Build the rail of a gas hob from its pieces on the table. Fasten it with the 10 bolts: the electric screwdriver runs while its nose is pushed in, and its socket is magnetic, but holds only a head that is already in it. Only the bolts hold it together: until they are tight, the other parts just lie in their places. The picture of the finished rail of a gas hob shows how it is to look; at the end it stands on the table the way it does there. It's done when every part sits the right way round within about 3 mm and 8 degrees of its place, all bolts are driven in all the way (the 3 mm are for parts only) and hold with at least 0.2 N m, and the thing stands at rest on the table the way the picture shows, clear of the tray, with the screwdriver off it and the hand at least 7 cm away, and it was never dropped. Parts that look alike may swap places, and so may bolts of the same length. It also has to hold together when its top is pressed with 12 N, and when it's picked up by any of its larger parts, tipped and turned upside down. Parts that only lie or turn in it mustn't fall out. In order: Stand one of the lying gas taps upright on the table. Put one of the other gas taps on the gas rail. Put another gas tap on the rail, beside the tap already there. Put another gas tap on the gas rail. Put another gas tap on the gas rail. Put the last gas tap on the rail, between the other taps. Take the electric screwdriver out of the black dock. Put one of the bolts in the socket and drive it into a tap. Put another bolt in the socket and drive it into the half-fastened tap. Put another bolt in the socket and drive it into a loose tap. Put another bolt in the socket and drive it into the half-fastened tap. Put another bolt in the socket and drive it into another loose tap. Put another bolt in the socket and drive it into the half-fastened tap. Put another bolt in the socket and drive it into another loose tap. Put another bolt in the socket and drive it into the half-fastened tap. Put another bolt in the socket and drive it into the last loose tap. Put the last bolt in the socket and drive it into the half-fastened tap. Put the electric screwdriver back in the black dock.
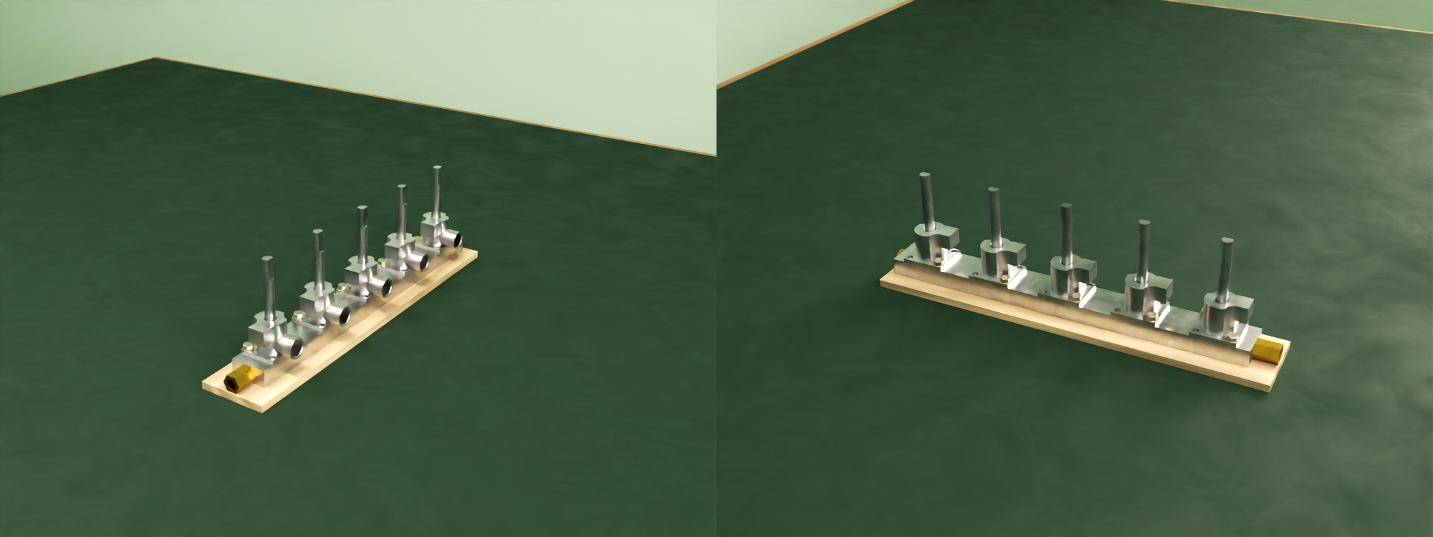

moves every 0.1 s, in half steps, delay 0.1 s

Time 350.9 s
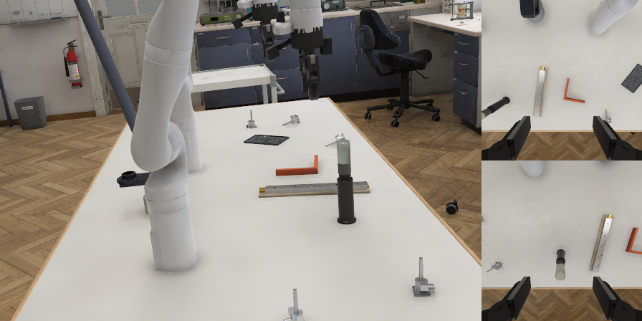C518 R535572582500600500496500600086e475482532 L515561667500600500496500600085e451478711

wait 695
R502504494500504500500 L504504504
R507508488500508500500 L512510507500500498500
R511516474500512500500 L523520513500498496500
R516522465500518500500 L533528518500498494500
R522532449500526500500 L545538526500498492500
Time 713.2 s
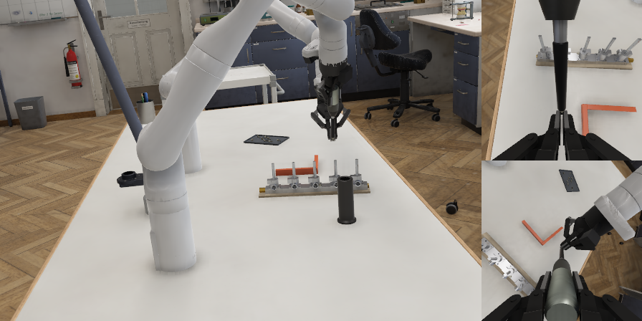C518 R558591652504586551573463557032e511498551 L560627677496585447400500508003e509524766

R496500502
R498502500
R502502500
hold
hold
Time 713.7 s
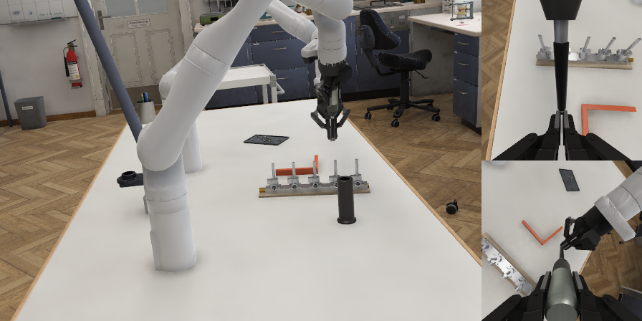C518 R558591652504586551573463557032e510498551 L560627677496585447400500508003e509524765

hold
hold
Re510508492
hold
hold
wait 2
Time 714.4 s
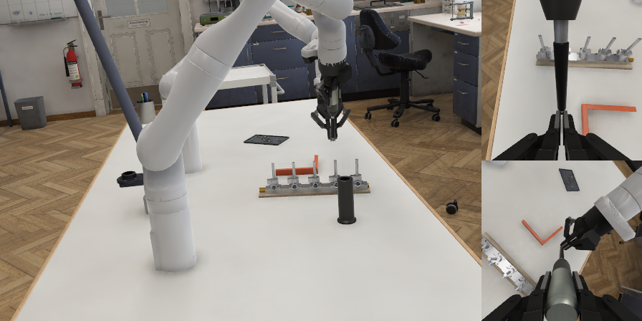C518 R558591652504586551573463557032e512499550 L560627677496585447400500508003e509524765

hold
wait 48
R500504502
R502506504
R502510506
R502510506
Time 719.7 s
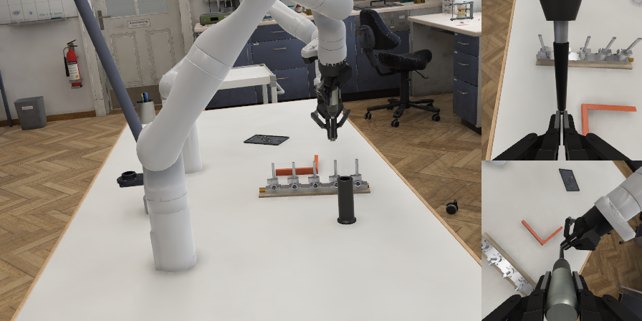C518 R558592653504586551573463557032e512499550 L560628678496585448400500508003e509524765

hold
R500508504
hold
R500502502
R500498498
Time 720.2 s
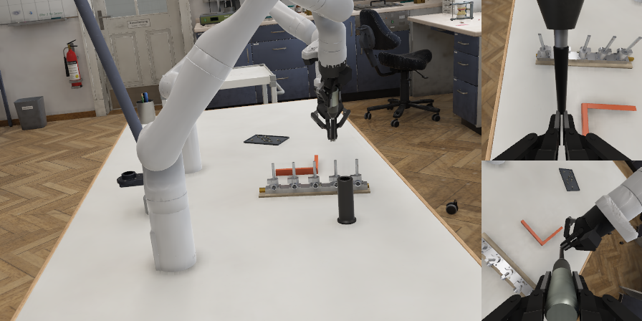C518 R558592653504586551573462557032e512500550 L560628678496585448400500508003e509524765

R500496496
R500496498
hold
hold
hold
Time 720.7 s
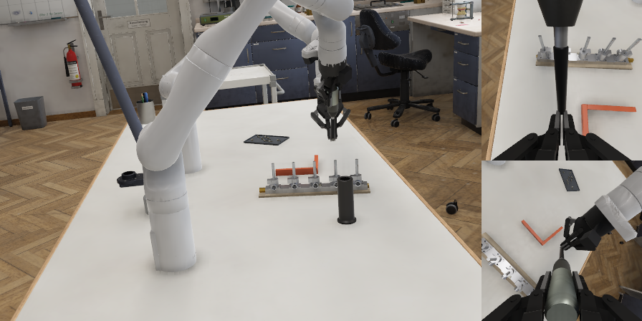C518 R558592653504586551573463557032e512499550 L560627677496585447400500508002e509524765

hold
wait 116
L500500500500500500514
L500500500500500500508
hold
L500500500
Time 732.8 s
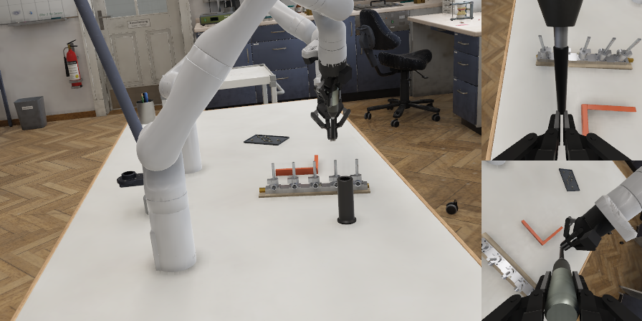C518 R558592653504586551573463557032e512499550 L560627677496585447400500508021e509524765

hold
hold
hold
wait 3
R500498498
R500494496 L500494504
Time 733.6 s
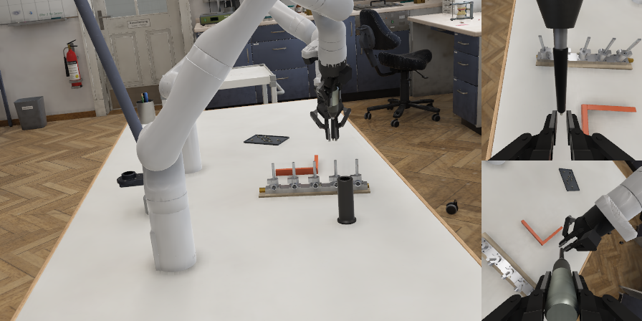C518 R558592653504586551573463557032e512499550 L560627677496585447400500508014e509524765

R498490494 L500488510
R496482492500500500500 L499482518500496500500
R493478488496500502500 L497480522502492500500
R485474481490502502500 L493480530504484500500
R475474477482502503500 L488482537506476500500
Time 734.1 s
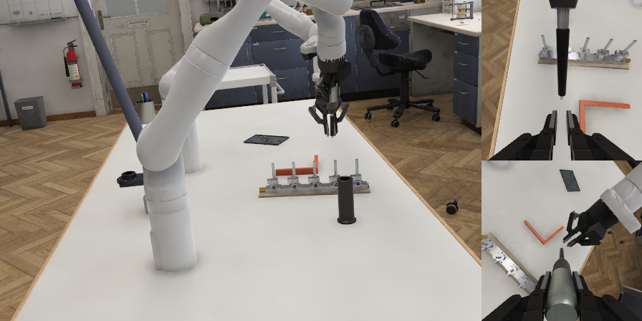C518 R556588650504588548574465558032e509497550 L559623682499586448400500502014e504520767

R465474476476502503500 L482490551508464500500
R459478474470500503500 L479496555510456500495
R449482474464500504500 L473506557510450502500
R447486473460500504500 L471512557512446505500
R451494478462500502500 L471514561512442505500
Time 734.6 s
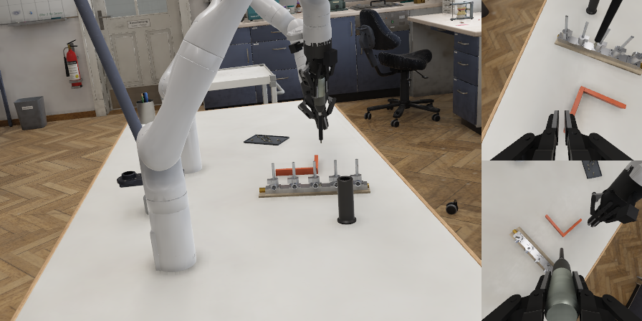C518 R545582643501598522575485564032e501493560 L553623696516590459407499462008e487503762

R459510480468498500500 L471512559512442505500
R467528482474498501500 L471510561512442507500
R475540485480498501500 L471510559512442509500
R484548491488498501500 L471512561510442510500
R494552498 L467512559510444510500
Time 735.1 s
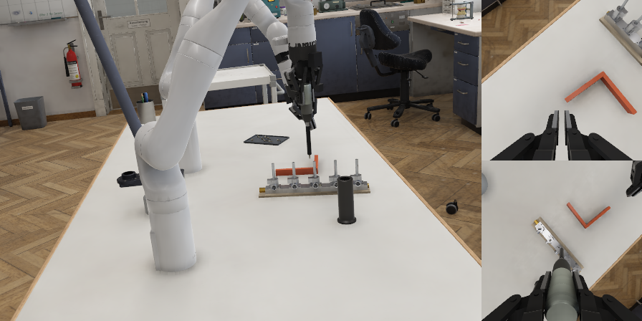C518 R537590639500600501574499567032e501495570 L545627712526594480440499420008e477490744

R498552500 L465510558509444512500
R500542498 L465508556507442512500
R500530498 L465508560505442512500
R500522498 L465508558503444514500
R500512500 L465508556503444514500
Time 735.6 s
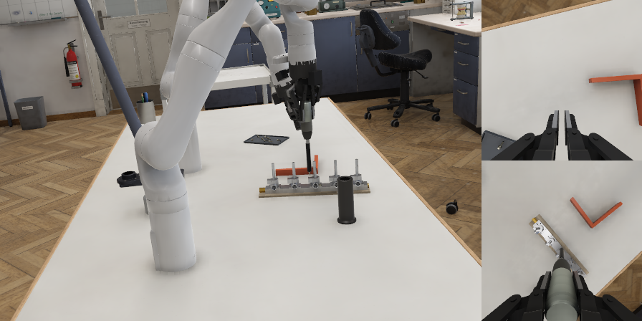C518 R537600638500600500574500567032e503497571 L536629727521598496489499401008e475486731

R502506500 L465508554501442514500
R500500500 L465508554499442514500
L467508557499444514500
L467512557497444514500
L469514559495442514500
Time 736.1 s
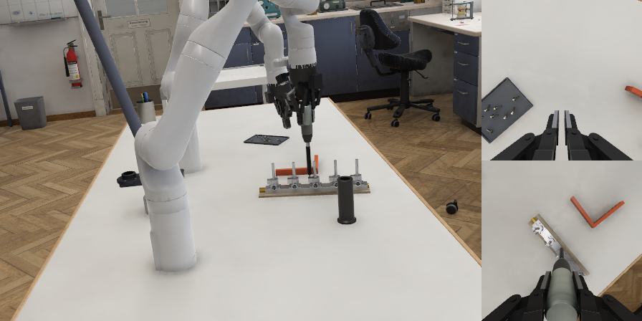C518 R537601638500600500574500567032e504497571 L527631742508600503541499409008e478486729

L471514559493442512500
L469512557493444512500
L467512557492444510500
L465512554490442510500
L465512554490442508500
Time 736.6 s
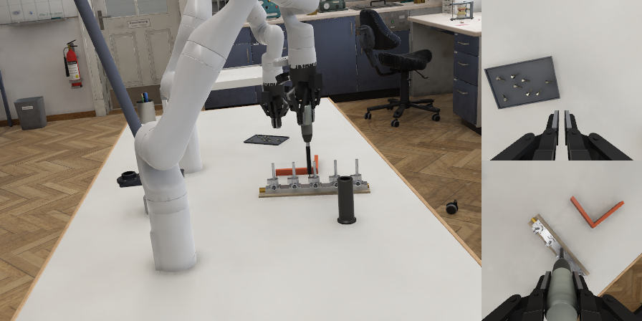C518 R537601638500600500574500567032e503497571 L519635757498600497582499443008e482490736

L467512553490444508500e504516548
L469512555488444505500
R500498500498500500500 L469514555486442503500
L469514557486442501500
L471512555488444501500
